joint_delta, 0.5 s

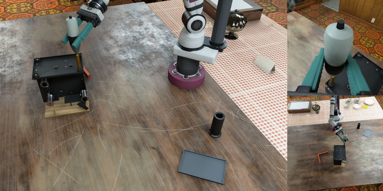R joints 56 10 117 78 47 51, 392 -305 321, 87 -15 -46, -17 -99 0, 36. Camera 1024 250 795, -68 -31 -66, -42 91 1

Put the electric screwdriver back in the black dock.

R499464505445518545464
